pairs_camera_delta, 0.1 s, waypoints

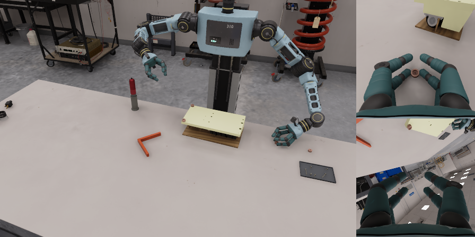R -94 -223 1343, 51 78 -36, 83 -55 -1, 35, tips 18 -26 131, 19 25 131, -19 25 131, -19 -25 131. L 513 110 1379, -87 47 16, -17 -58 80, 12, tips 18 16 130, 19 -13 129, -19 -18 130, -19 16 130. Base. Camera 929, 0 -81 -59

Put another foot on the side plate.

R: position x=+1 y=+0 z=+0 rotation rx=+0.1 ry=-0.1 rz=+0.1 grip=-1 thumb thumb_x=+0 thumb_y=+1 thumb_z=+0 index index_x=+0 index_y=-1 index_z=+0 middle middle_x=+0 middle_y=+0 middle_z=+0 ring ring_x=+0 ring_y=+0 ring_z=+0 | L: position x=+0 y=+1 z=+2 rotation rx=+0.1 ry=+0.8 rz=+0.4 grip=-9 thumb thumb_x=+0 thumb_y=-4 thumb_z=-1 index index_x=+0 index_y=+6 index_z=-2 middle middle_x=+0 middle_y=+9 middle_z=-2 ring ring_x=+0 ring_y=-8 ring_z=-2 | base forward=+0 left=+1 turn_left=+0.0
